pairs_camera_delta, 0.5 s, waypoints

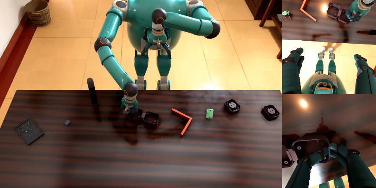R -71 102 1388, -9 53 84, -95 -30 9, 0, tips 0 -8 144, 12 9 146, -12 9 146. L 81 -207 1273, -1 64 77, -100 0 -1, 126, tips 0 75 145, 12 -74 147, -12 -74 147. Base. Camera 1935, 1 -64 -77

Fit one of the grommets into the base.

R: position x=+1 y=+2 z=+2 thumb thumb_x=+0 thumb_y=+5 thumb_z=-2 index index_x=+0 index_y=-6 index_z=-2 middle middle_x=+0 middle_y=-5 middle_z=-2 | L: position x=+0 y=+0 z=+0 | base forward=+0 left=+0 turn_left=+0.0
